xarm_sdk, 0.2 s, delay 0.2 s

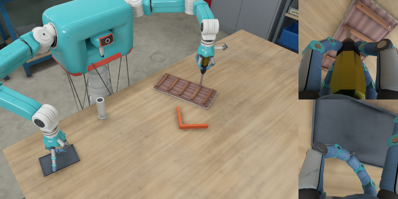R 430 -452 19, 0 0 -100, -62 -79 0, 0, tips 0 -6 111, 88 0 115, 0 6 110, -88 0 115. L 538 318 154, 2 1 -100, 100 9 2, 26, tips 0 21 120, 21 0 121, 0 -19 120, -19 0 120. Base. Camera 1157 -585 903, -55 48 -68, 66 75 0
right.set_servo_cartesian([430.2, -452.5, 19.4, -179.8, 0.0, -38.0])
right.set_gripper_position(0)
right.move_thumb(0.0, -5.9, 110.5)
right.move_index(88.2, 0.0, 115.3)
right.move_middle(0.0, 5.6, 110.4)
right.move_ring(-88.0, 0.0, 115.4)
left.set_servo_cartesian([538.0, 317.8, 154.1, 179.0, -0.2, 94.9])
left.set_gripper_position(178)
left.move_thumb(0.0, 21.3, 120.3)
left.move_index(21.1, 0.0, 121.2)
left.move_middle(0.0, -18.5, 120.2)
left.move_ring(-18.6, 0.0, 120.3)
base.move(0.0, 0.0, 0.0)

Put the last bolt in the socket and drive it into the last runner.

right.set_servo_cartesian([431.0, -452.2, 26.5, -179.9, 0.0, -38.0])
right.move_thumb(0.0, -3.9, 109.5)
right.move_index(89.9, 0.0, 113.5)
right.move_middle(0.0, 3.7, 109.0)
right.move_ring(-89.9, 0.0, 113.5)
left.set_servo_cartesian([537.4, 318.4, 147.2, 179.4, -0.4, 94.9])
left.set_gripper_position(78)
left.move_thumb(0.0, -3.7, 104.5)
left.move_index(-15.9, 5.0, 93.3)
left.move_middle(-1.0, 14.5, 96.1)
left.move_ring(17.3, 5.0, 91.4)
